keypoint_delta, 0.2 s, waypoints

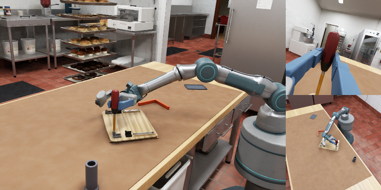R -103 436 999, -35 -14 -93, -94 0 35, 30. Base. Camera 609, 2 36 93, 100 -7 0

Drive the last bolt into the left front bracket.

R500511500473500511529500490 B500499500
